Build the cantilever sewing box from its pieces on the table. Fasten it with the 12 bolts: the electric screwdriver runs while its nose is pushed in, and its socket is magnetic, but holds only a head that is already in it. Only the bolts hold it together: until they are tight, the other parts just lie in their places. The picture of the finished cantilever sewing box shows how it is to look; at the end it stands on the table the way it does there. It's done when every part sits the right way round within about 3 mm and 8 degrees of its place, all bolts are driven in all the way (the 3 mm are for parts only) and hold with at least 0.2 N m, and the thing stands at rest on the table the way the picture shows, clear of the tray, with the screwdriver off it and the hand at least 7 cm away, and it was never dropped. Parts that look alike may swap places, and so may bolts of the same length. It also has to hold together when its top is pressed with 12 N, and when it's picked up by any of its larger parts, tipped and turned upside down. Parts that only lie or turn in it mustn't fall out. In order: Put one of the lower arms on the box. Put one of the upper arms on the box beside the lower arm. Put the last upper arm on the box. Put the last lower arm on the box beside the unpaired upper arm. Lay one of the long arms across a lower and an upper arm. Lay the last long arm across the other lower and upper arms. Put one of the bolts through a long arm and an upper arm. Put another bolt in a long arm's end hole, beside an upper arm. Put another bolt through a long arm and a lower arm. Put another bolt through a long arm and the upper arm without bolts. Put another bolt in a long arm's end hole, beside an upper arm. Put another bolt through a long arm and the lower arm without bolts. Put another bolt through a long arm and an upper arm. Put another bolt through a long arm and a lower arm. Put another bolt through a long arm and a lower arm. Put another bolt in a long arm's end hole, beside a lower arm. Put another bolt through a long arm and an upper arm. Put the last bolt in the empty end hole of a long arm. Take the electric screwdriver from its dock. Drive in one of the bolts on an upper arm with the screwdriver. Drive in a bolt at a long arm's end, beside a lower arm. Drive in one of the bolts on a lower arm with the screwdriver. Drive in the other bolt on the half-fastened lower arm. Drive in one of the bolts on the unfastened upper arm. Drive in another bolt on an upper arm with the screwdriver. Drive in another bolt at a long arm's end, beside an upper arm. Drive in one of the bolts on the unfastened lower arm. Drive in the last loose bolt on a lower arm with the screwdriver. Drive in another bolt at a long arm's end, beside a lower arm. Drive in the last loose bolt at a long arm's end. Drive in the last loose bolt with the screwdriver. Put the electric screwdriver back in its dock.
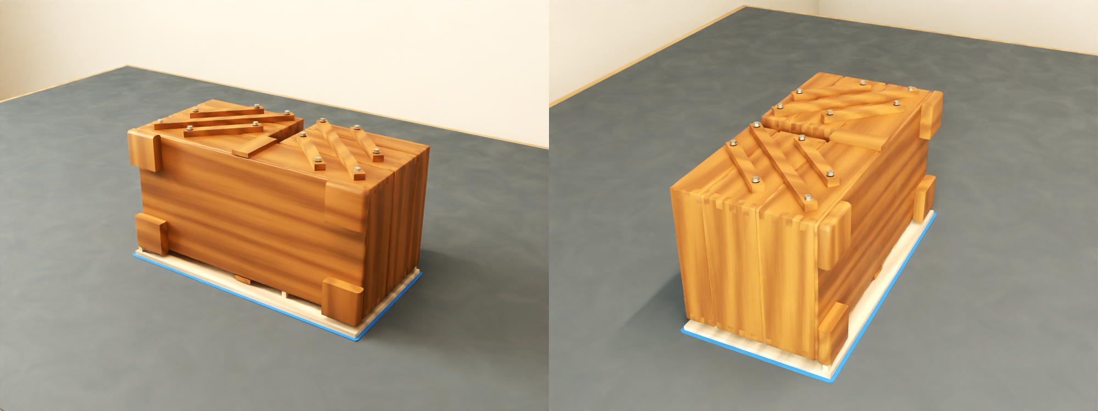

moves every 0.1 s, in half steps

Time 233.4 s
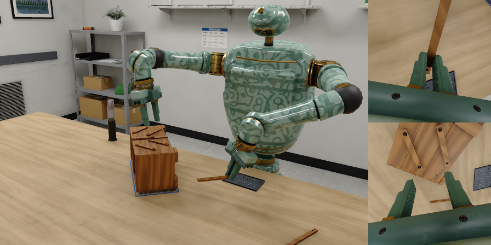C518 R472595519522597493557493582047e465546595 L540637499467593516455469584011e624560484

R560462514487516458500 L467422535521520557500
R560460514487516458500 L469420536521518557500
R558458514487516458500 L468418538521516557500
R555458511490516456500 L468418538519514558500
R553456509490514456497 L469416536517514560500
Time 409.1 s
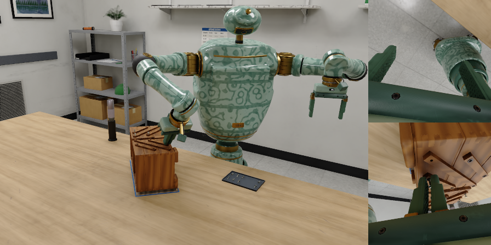C518 R484616523469582547413494452006e460548552 L639595544500600501402499518100e687556595

R500502502
R500504502
R500504500
R500502500500500500515
R500500502500500500508
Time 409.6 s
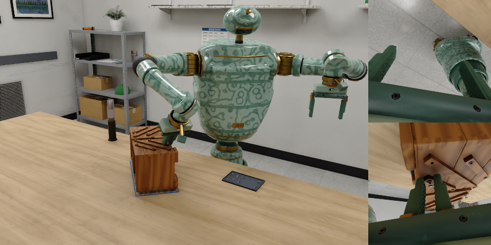C518 R484617523469582547413494452019e460548552 L639595544500600501402499518100e687556595

hold
hold
R503488497
R509470490
R521450489504494493496
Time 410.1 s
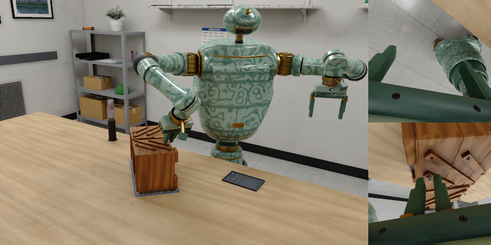C518 R485613522469582547413495451010e461547551 L639595544500600501402500518100e687556595

R540432495509484481500
R564426501512474468500e517468496
R581432505514466460500
R593450508513464456500
R605470507511462453500
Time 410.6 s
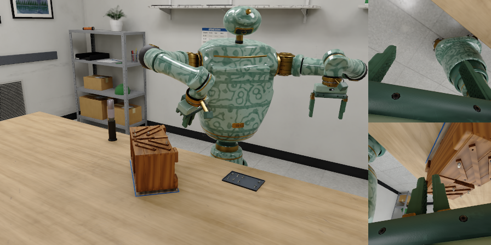C518 R504597522483585549433526431010e467539549 L639595544500600501402500518100e687556595

R611486508509462453500
R613492509505464454500
R615498511505466454504
R614500515505466454500
R614502513505466454503
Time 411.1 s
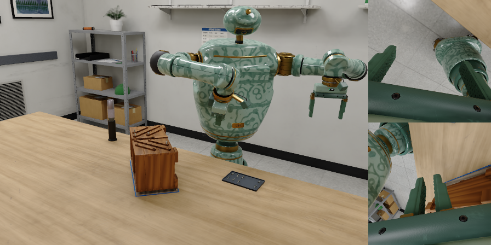C518 R534595525502586551476550417016e478544544 L639595544500600501402500518100e687556595

R615504511503466453500
R609514510501464453500
R599530509500464451500
R583552508496464450504
R567572506492464449500
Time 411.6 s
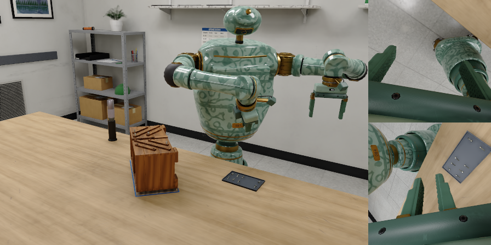C518 R560603527520581555528549417020e491554540 L639595544500600501402500518100e687556595

R550586504489466450500
R539598501487468452500
R533606500485470453500
R531610501485470453500
R528610503485470453505
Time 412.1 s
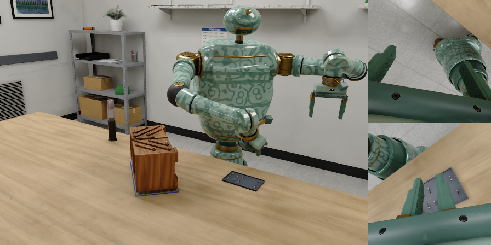C518 R570630527538575554567518428020e494574542 L639595544500600501402500518100e687556595

R526608504485470453500
R521598505486474457500
R518586504488478466497
R512568503491486477500
R506548501495494488500
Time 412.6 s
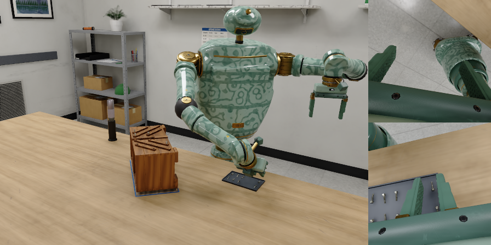C518 R575652528549567556581489443022e501589547 L639595544500600501402500518100e687556595

R502528500
R500512500
hold
hold
hold
hold
hold
hold
hold
hold
R500500502
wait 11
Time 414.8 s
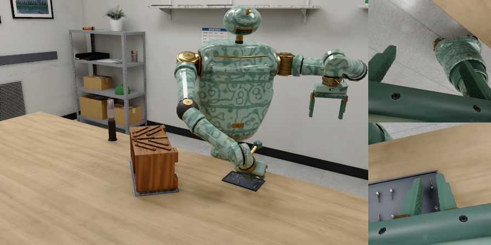C518 R575654528549567555581488443022e503591547 L639595544500600501402499518100e687556595

R500502500500500500489
R502510500500502500500
R503516503500504500500
R503514503
R502510500
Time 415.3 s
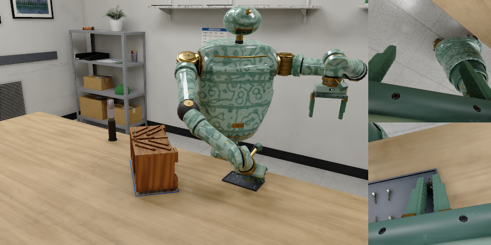C518 R575657528550567555580488441011e504592548 L639595544500600501402499518100e687556595

R500506500
hold
hold
R498500501500500500489
hold
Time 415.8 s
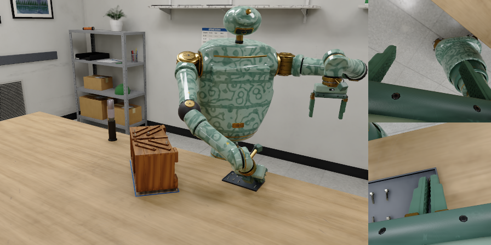C518 R576658528550567555580488441006e505592548 L639595544500600501402499518100e687556595

hold
hold
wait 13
R500490500500500502500
R500474500500502502500
R488452497503508511500
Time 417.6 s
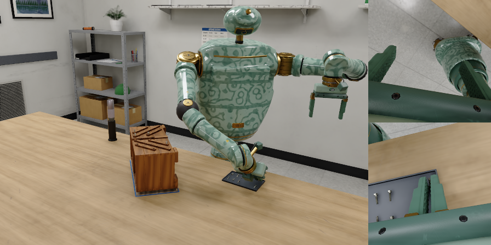C518 R575654528550568554579490440006e503592548 L639595544500600501402499518100e687556595

R468438494508518527500
R451430490511528538500
R443428488512532544500e450450486
R439426489514532546500
R436426491515532547500
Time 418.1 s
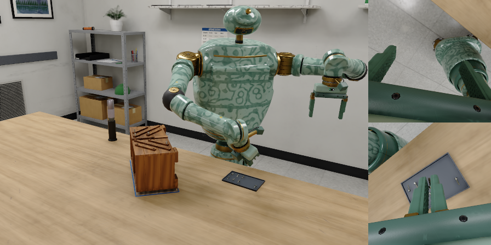C518 R561636525537578550558522422006e489579544 L639595544500600501402499518100e687556595

R436428491515532547500
R439428489515532547500
R441426490514532546500
R441426490514532546500
R438424491513532548500
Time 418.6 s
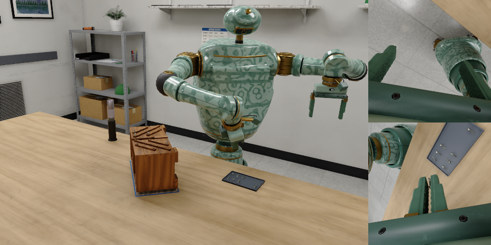C518 R545616523518583552518549415006e483563542 L639595544500600501402499518100e687556595

R438424491511534548500
R438428491507534547500
R434434490503534546500
R431452489499536547500
R423476486495536546500
